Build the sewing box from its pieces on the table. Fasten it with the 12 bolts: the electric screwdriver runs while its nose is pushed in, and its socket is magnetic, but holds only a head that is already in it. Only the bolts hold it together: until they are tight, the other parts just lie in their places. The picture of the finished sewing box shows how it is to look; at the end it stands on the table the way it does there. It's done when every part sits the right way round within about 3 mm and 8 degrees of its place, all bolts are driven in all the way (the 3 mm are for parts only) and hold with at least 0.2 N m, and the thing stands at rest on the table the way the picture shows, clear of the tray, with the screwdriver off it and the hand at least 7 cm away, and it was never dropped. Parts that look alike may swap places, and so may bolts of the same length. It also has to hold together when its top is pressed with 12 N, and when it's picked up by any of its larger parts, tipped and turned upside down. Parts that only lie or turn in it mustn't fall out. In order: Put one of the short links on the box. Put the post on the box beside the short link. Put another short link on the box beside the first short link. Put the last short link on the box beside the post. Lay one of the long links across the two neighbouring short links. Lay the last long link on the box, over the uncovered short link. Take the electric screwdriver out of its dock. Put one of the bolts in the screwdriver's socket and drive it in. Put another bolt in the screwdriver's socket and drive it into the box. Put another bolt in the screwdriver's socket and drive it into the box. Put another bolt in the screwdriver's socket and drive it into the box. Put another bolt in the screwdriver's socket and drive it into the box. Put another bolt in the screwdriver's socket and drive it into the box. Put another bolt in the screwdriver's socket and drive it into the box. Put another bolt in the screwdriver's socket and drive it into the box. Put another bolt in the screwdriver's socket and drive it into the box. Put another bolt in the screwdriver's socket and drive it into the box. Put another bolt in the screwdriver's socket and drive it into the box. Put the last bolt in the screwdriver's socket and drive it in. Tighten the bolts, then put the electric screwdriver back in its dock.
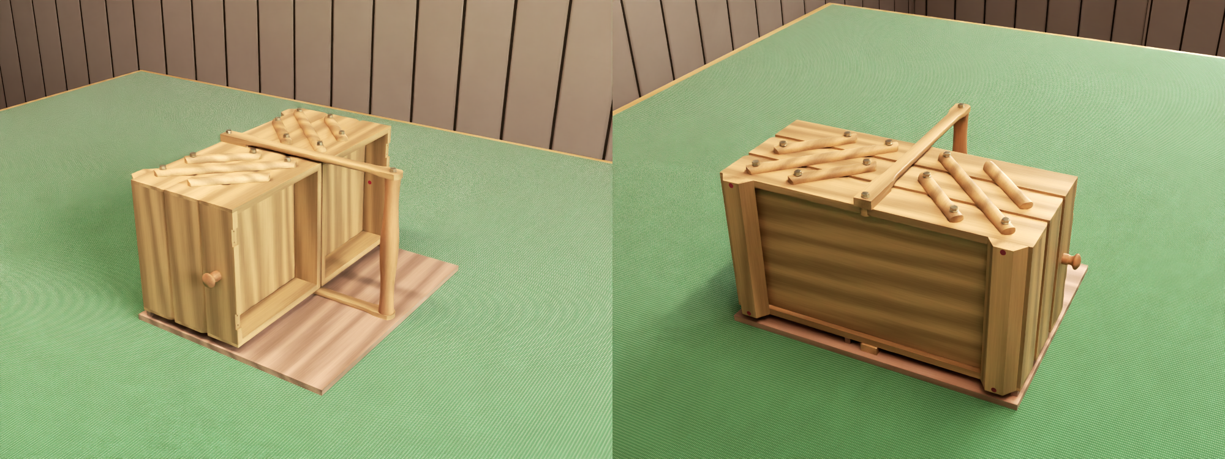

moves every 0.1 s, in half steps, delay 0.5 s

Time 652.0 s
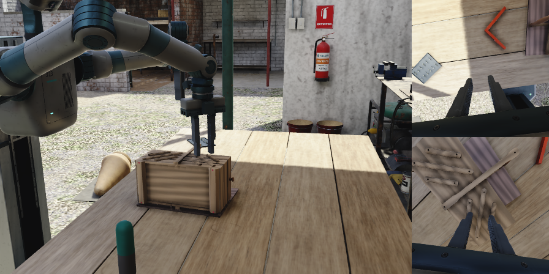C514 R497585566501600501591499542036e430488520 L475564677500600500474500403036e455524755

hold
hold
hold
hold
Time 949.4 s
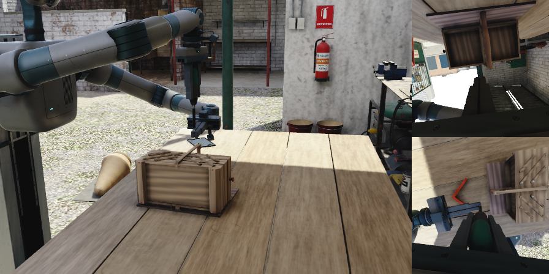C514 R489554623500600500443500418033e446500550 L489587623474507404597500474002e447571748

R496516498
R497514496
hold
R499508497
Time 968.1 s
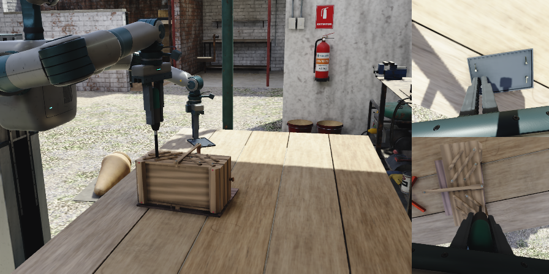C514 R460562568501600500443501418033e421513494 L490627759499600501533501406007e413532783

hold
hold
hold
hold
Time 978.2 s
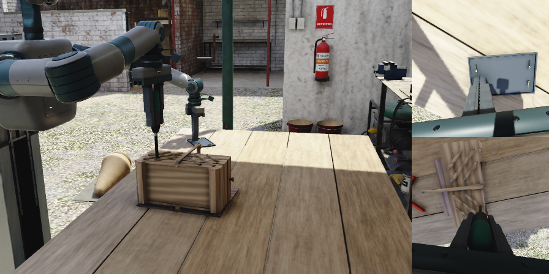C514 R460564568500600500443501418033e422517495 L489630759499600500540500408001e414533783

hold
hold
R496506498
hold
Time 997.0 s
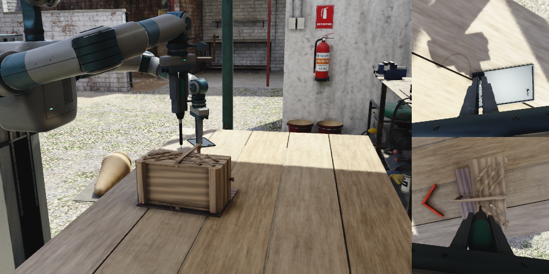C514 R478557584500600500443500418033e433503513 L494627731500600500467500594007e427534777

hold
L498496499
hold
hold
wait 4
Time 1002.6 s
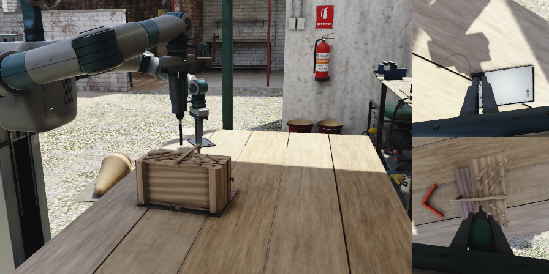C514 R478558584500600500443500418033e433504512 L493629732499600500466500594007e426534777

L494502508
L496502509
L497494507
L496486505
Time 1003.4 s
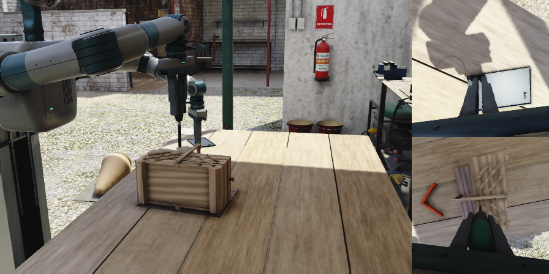C514 R477559584500600500443500418033e433505513 L492629734500600500467500595007e424534778

L503498486
hold
hold
hold
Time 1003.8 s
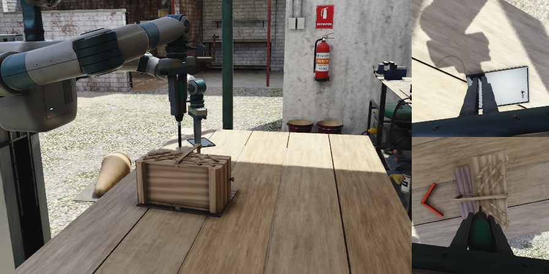C514 R477559585500600500443500418033e433505512 L492627734500600501467499594007e425533778

hold
hold
hold
hold
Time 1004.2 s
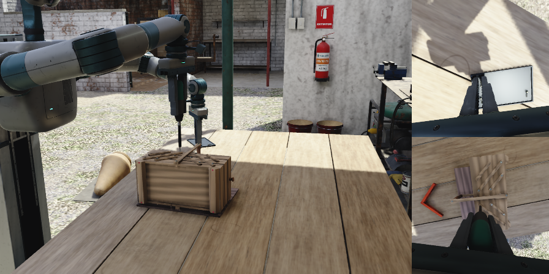C514 R477559585500600500443500418033e433505512 L493627732500600501467499594007e426534777

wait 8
R496498498
R496502498
R496506498
R496506498
R496506498
R496504498
R497504501
R496502500
R496502500
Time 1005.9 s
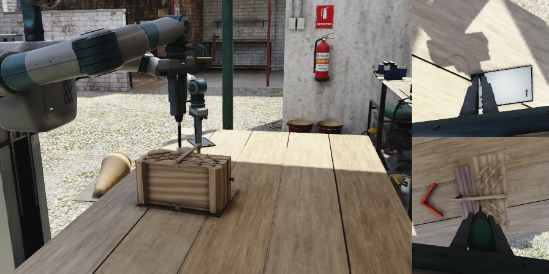C514 R477560584500600500443500418033e433505512 L493627732500600501467499594007e426534777

R496502498
R497504496
R497504496
R498504499
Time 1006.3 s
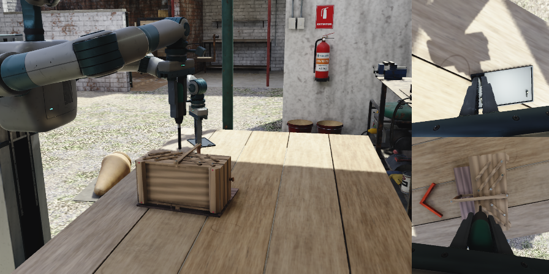C514 R477561585500600500443500418033e433506512 L493627732500600501467499594007e426534777

hold
hold
hold
hold
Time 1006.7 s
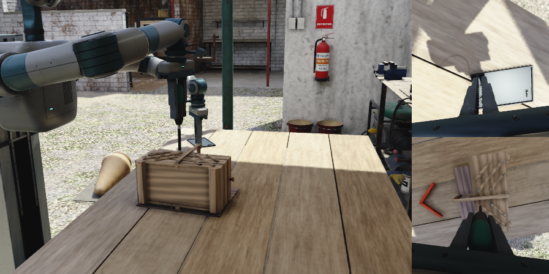C514 R477562584500600500443500418033e433506512 L493627732500600501467499594007e426534777

R496502498
hold
Re510538503
hold
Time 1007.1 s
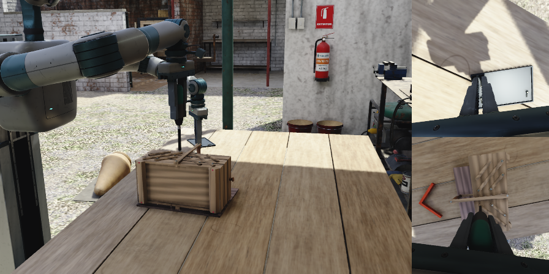C514 R477563585500600500443500418033e433507512 L493627732500600501467499594007e426534777

hold
hold
hold
hold
hold
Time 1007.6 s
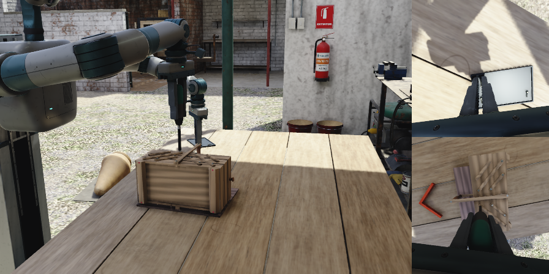C514 R477562585500600500443500418033e434510512 L493627732500600501467499594007e426533777

hold
hold
hold
hold
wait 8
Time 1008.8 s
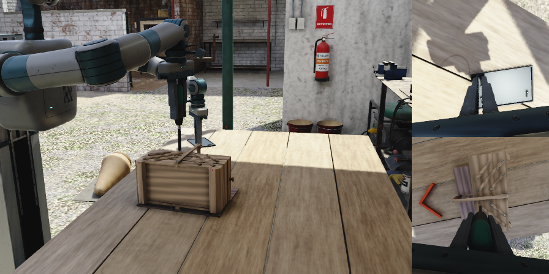C514 R477563585500600500443500418033e434511512 L493627732500600501467499594007e426533777

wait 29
L498500499500498500500
L497506501
L497512501
L497514501
L498512499
hold
L498502499
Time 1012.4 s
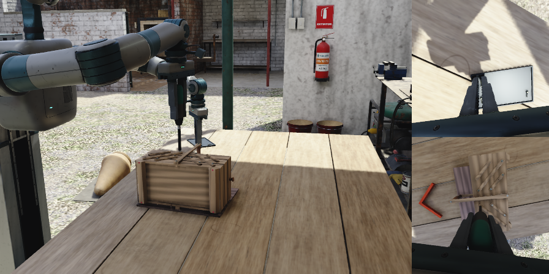C514 R477562585500600500443500418033e434511512 L493627732500600501467499594007e426533777

hold
hold
hold
hold
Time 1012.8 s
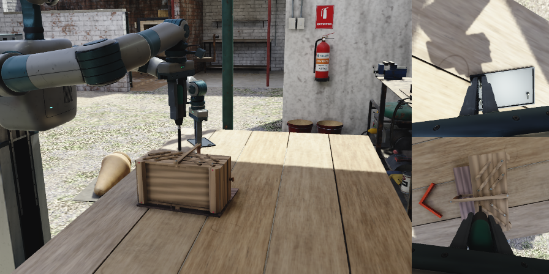C514 R477562585500600500443500418033e434511512 L493630732500600501466499594007e427534777

hold
hold
R498504499
R498506499
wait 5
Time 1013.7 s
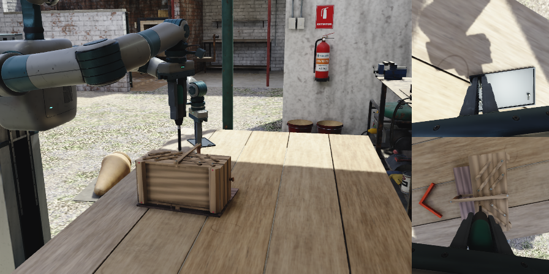C514 R477563585500600500443500418033e434511512 L493630732500600501466499594007e426534777

hold
hold
R496504498e504516502
R496506498
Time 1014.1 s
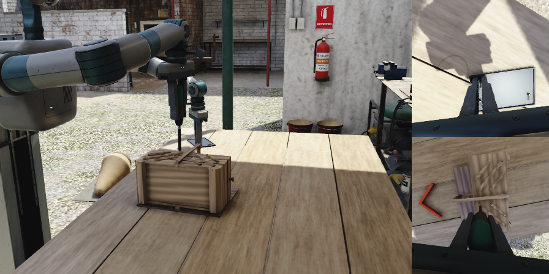C514 R477563585500600500443500418033e434511512 L493630732500600501466499594007e426534777

hold
hold
R498506499
hold
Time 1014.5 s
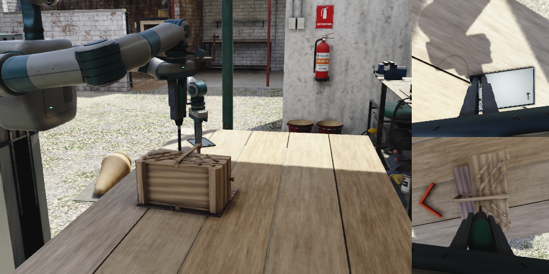C514 R477563585500600500443500418033e434511512 L493630732500600501466499594007e427534777

R498508499
hold
hold
hold
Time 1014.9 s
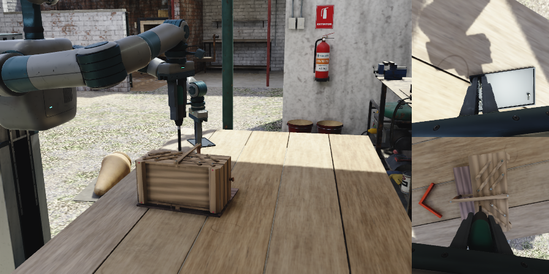C514 R477563585500600500443500418033e435512512 L493630732500600501466499594007e427533777

hold
hold
R496508498
hold
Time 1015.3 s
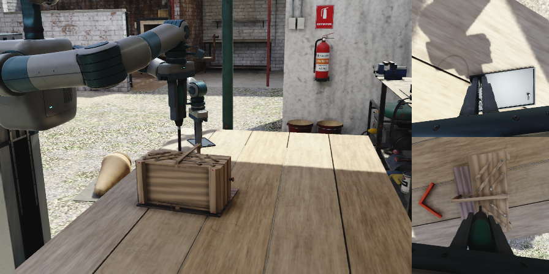C514 R477563585500600500443500418033e435513513 L493630732500600501466499594007e427533777

hold
hold
R498506499
hold
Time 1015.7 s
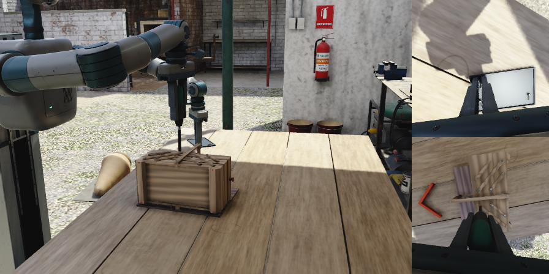C514 R477563585500600500443500418033e435513513 L493630732500600501466499594007e427533777

R498508499
hold
hold
hold
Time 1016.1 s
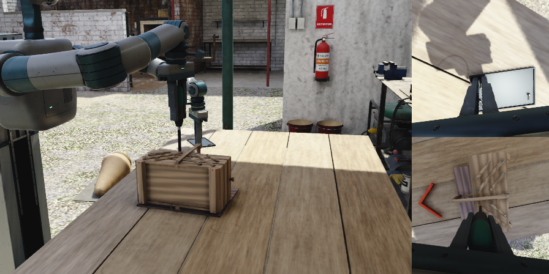C514 R477564585500600500443500418033e435513512 L493630732500600501466499594007e427533777

hold
L498500499500500500493
hold
hold
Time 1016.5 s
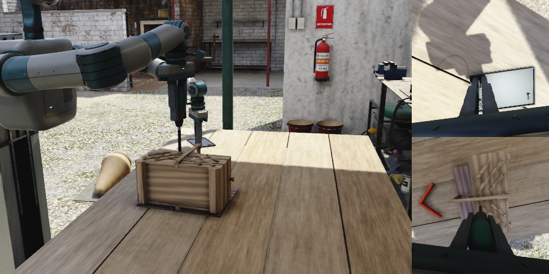C514 R477564585500600500443500418033e435513512 L493630732500600501466499594007e427533777

R496508498
hold
hold
hold
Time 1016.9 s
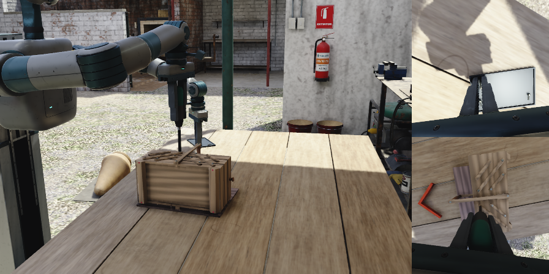C514 R477564585500600500443500418033e435513512 L493630732500600500466500594001e427533777

hold
hold
R498508499
hold
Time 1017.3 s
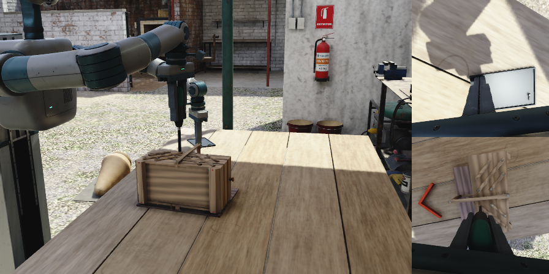C514 R477564585500600500443500418033e435513512 L493630732500600500466500594001e427533777

hold
hold
hold
hold
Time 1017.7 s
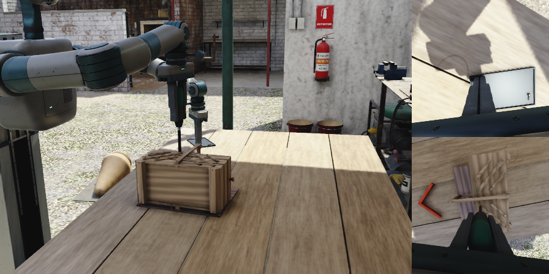C514 R477564585500600500443500418033e435513512 L493630732500600500466500594002e427533777

hold
hold
R498508499
hold
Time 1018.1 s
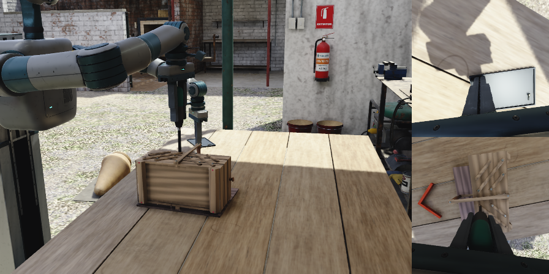C514 R477564585500600500443500418033e435513512 L493630732500600500466500594002e427533777

hold
hold
L499486497
L497460496499502502500
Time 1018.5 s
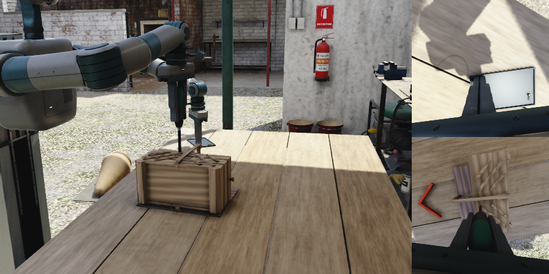C514 R477564585500600500443500418033e435513512 L493630732500600500466500594002e427533777

L499428484493510501500
L498400463485522504500
L496394431471540504500
L494404397458558504500
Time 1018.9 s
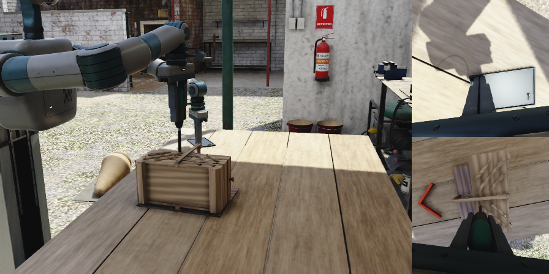C514 R477565585500600500443500418033e435513513 L493630733500600500466499594002e427533777

L493426368446574501500
R498508499 L493444350438584494500
L492456343431586487500
L491462340428586478500
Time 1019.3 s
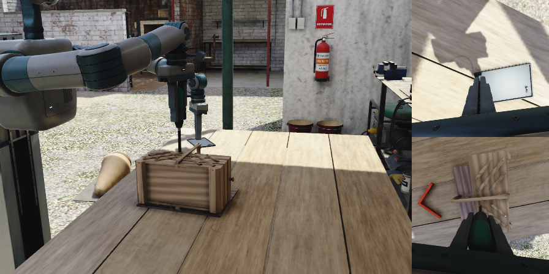C514 R477565585500600500443500418033e435513512 L493617728498600494476506597002e425531778

L494464339425582472500
L494464339424578465500e541534471
L495462342420572459500
L495460342419566452500
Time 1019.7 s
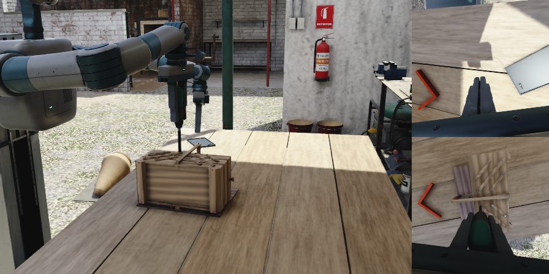C514 R477565585500600500443500418033e435514512 L492606703489592461524540588002e428531776

L494460344417558446500
L494460344417552442500
L495460344417544437500
L496456347414538434500e538600436
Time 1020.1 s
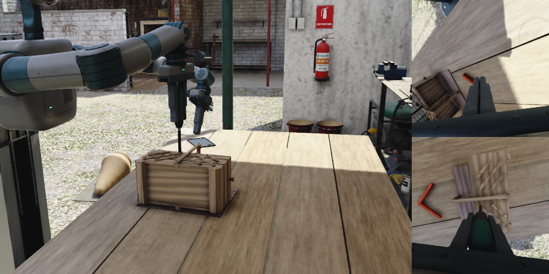C514 R477565585500600500443500418033e435514513 L491601680482575436561560552002e434536772

L496456352417528433500
L494458357422520436500
L490466370436512449500
L486476391458506466500
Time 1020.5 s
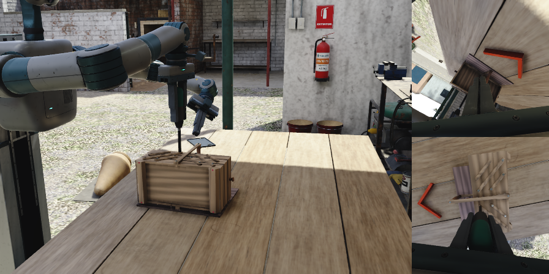C514 R477565585500600500443500418033e435514513 L490595655476546415587549502002e441547765

L487486425477502482500
L490492457
hold
hold
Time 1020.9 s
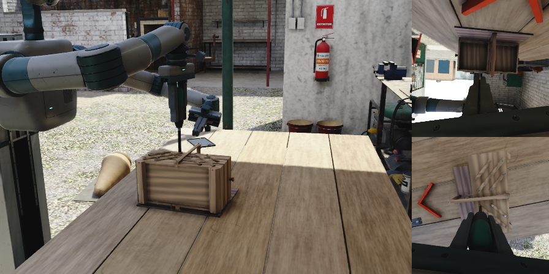C514 R477565585500600500443500418033e435514513 L489588632474515405596511475002e446564753

hold
hold
hold
hold
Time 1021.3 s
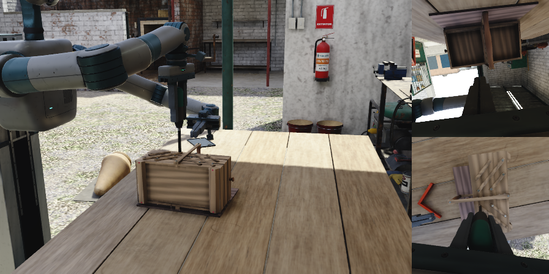C514 R477565585500600500443500418033e435514513 L488587623474507404596501474002e447570748

hold
hold
hold
hold
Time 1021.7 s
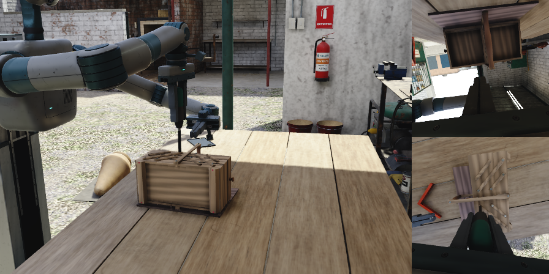C514 R477565585500600500443500418033e435514513 L488587623474507404596501474002e447571748

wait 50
R496498498e498494499
R496478498e494466499
R500456509e497446510
R508444535
R516440568
R524450598
R529462614
R533470620
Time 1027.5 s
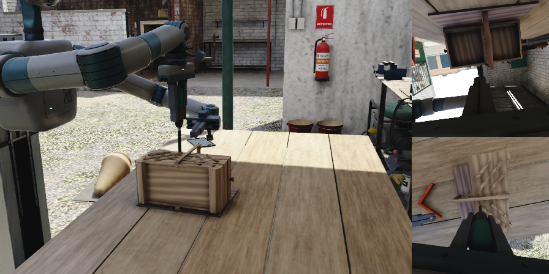C514 R477563585500600500443500418033e434510513 L488587623473507404596501473002e447571748

R531474619
R528474616
R524480605
R518500578
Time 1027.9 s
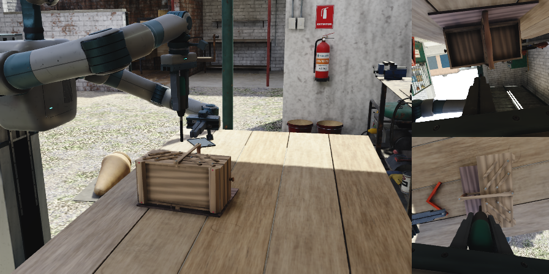C514 R480555595500600500443500418033e440503525 L488587623474507404596501474002e447570748

R510516549
R503518521
hold
R497500501
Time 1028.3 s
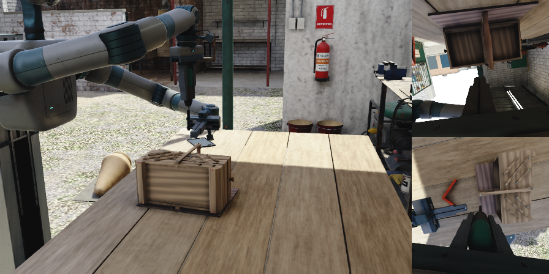C514 R486551615499600500443500418033e445500544 L488587623473507404596501473002e447570748

hold
L498496499
hold
hold
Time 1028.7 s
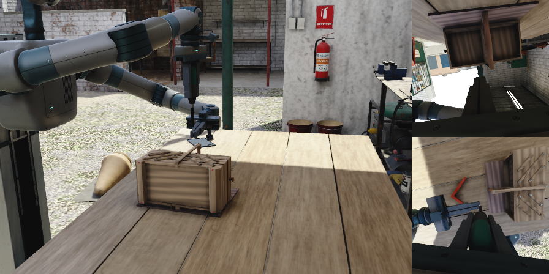C514 R488554623500600500443500418033e447501550 L488587623474507404596501473002e447570748

hold
hold
hold
hold
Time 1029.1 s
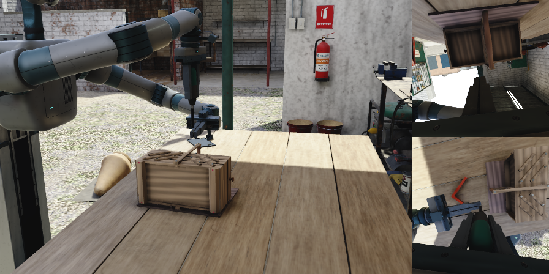C514 R488554623500600500443500418033e447501550 L488587623474507404596501474002e447570748

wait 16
R499502497
R500508496
R500514496
R500514496e501506503
R499514497
R496514498
R496512498
